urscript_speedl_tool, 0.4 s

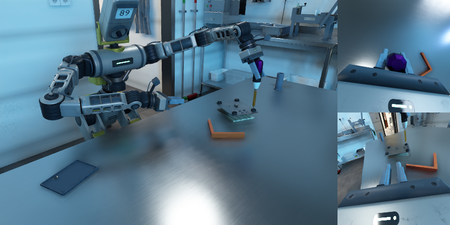R 46 407 1061, 88 18 43, 45 -2 -90, 16. L 390 315 1118, 38 86 -34, -68 1 -73, 32. Base. Camera 521, 0 40 92, 100 0 0

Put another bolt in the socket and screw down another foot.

speedl(in_tool([0.000, 0.000, 0.000, 0.00, 0.00, 0.00]), a=5) # right
rq_move(218) # right
speedl(in_tool([0.001, 0.001, 0.004, 0.00, 0.00, 0.00]), a=5) # left
rq_move(203) # left
set_base([0.000, 0.000, 0.000])
